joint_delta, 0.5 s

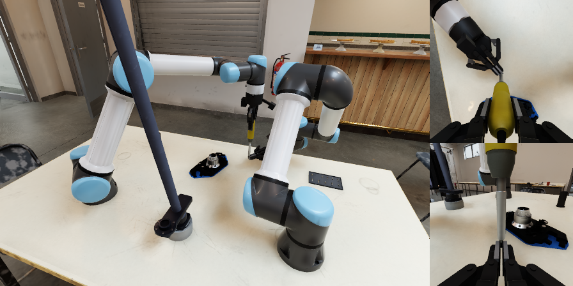R joints -8 38 99 60 46 9, 481 -174 73, -59 79 -15, 80 60 -1, 2. L joints 44 28 68 96 90 132, 466 -154 255, 0 0 -100, -100 2 0, 29. Camera -506 -309 682, 83 28 -48, 33 -94 1

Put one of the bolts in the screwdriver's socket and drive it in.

R500500499498499499499 L499500502503498235490
